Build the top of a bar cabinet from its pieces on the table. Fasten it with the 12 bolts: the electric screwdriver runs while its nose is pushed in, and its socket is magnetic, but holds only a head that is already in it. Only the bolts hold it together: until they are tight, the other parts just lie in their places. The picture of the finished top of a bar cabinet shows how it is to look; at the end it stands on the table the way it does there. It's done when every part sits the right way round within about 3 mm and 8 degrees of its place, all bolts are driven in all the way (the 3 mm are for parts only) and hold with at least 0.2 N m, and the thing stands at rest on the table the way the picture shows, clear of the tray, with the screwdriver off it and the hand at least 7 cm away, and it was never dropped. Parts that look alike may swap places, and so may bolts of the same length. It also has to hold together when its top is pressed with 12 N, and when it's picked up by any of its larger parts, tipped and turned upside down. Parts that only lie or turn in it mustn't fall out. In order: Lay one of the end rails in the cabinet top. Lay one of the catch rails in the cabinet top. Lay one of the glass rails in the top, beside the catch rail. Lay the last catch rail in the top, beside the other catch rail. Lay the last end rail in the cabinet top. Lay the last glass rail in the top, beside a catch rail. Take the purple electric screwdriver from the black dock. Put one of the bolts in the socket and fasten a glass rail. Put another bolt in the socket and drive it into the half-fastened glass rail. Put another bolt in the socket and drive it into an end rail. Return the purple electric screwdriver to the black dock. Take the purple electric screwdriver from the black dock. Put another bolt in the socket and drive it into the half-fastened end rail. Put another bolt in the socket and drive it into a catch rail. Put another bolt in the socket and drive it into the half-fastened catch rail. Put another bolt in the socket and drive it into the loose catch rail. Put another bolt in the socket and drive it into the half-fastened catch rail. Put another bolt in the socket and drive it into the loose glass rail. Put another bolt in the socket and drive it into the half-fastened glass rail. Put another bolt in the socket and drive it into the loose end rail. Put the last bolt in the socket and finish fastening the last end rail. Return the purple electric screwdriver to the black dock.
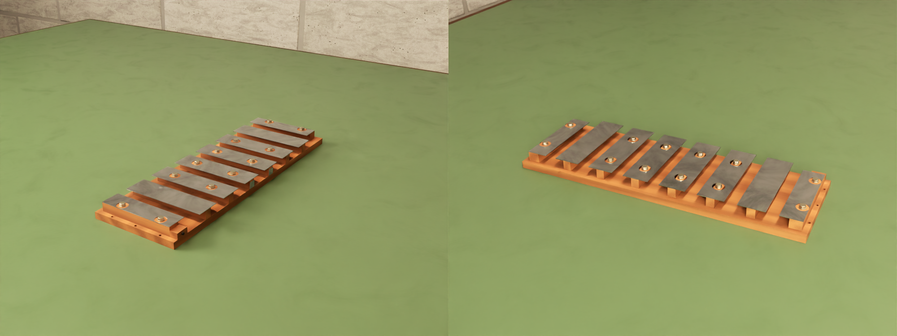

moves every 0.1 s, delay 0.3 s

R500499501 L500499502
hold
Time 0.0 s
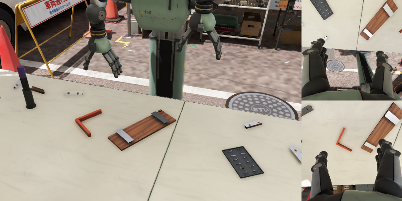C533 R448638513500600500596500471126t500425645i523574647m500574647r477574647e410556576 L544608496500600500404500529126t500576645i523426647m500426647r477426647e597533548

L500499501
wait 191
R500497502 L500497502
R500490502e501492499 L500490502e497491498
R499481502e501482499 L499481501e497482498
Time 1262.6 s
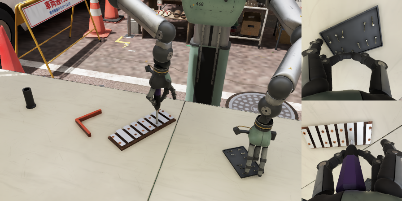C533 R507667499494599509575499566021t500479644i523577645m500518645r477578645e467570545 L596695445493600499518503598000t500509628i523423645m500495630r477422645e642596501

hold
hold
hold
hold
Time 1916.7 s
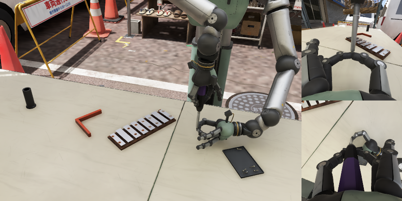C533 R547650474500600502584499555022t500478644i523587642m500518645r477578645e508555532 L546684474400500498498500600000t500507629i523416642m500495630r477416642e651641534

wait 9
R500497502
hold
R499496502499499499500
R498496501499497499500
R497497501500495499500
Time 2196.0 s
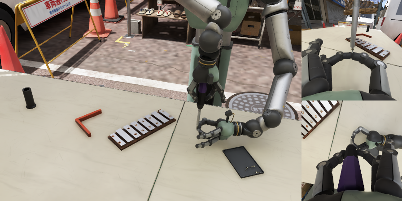C533 R548646473499600506598500518022t500478644i523587642m500517645r477578645e513554533 L546684473400499498498499600000t500507629i523422645m500495631r477422645e650646536

hold
R499499502
hold
hold
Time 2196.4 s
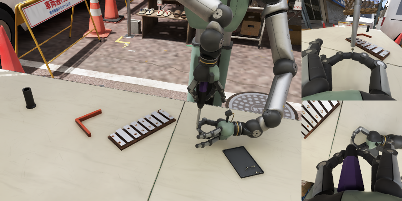C533 R548646473497600505598502518022t500478644i523587642m500517645r477578645e513554533 L546684474400499498498499600000t500507629i523422645m500495631r477422645e650646536

hold
hold
R500498502 Lm500508494
hold
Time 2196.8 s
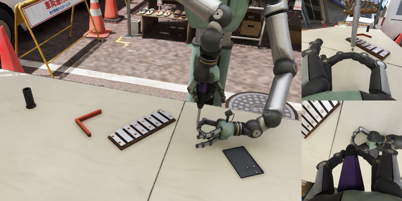C533 R548646474497600505598502518022t500478644i523587642m500517645r477578645e513554533 L546684474400499498498499600000t500507629i523422645m500495631r477422645e650646536

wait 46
R499499502
R499500502
R499502503
R500502503
R500501502
hold
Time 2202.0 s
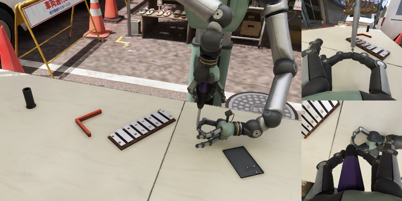C533 R548646474497600505598502518022t500478644i523587642m500517645r477578645e512554533 L546684474400499498498499600000t500507629i523422645m500495631r477422645e650646536

hold
hold
hold
hold
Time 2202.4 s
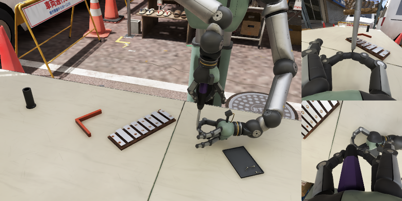C533 R548647474497600505598502518022t500478644i523587642m500518645r477578645e512554532 L546684474400499498498499600000t500507629i523422645m500495631r477422645e650646536

hold
hold
hold
hold
hold
hold
hold
hold
hold
hold
hold
hold
hold
hold
hold
hold
hold
hold
hold
hold
hold
hold
hold
hold
hold
Lt500498500
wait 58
R499497501
hold
R499496501
hold
R499497501499501499500
hold
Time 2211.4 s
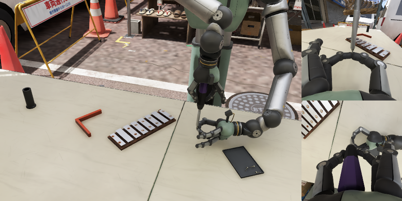C533 R548647474497600505598502518022t500478644i523587642m500518645r477578645e513554532 L546683473400499498498499600000t500507629i523422645m500495631r477422645e650646536

R498498502500500500500
R499498502
hold
hold
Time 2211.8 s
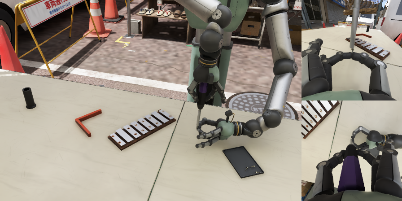C533 R548646473498600504599501517022t500478644i523587642m500518645r477578645e512554533 L546683474400499498498499600000t500507629i523422645m500495631r477422645e650646536

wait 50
R499499503
R499500503
R499502502
R499502502
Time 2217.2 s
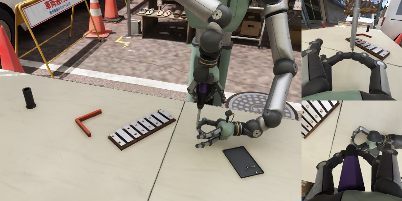C533 R548646473498600504599501517022t500478644i523587642m500518645r477578645e512554533 L546684474400499498498499600000t500507629i523422645m500495631r477422645e650646536

hold
Lt500496497i500499500m500504498r500499499
Li500498499m500505498r500498499
Li500499500m500505497r500499500
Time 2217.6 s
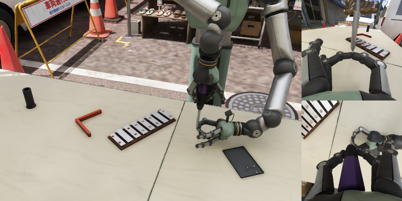C533 R548648474498600504599501517022t500478644i523587642m500518645r477578645e512555532 L546684474400499498498499600000t500508630i523422645m500496630r477422645e650646536

Lm500505497r500501500
Li500501501
hold
hold
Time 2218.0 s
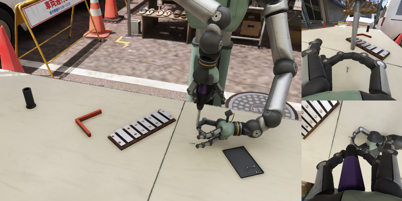C533 R548648474498600504599501517022t500478644i523587642m500518645r477578645e512555532 L546683474400499498498499600000t500507629i523421644m500496630r477420644e650646536

Li500501500
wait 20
R499499502
R499500502
hold
hold
R499497502
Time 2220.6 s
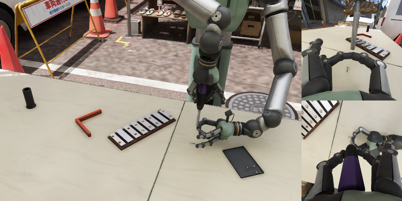C533 R547648474498600504599501517022t500478644i523587642m500518645r477578645e512555532 L546684474400499498498499600000t500507629i523422645m500496630r477422645e650646536

R499495502
hold
hold
hold
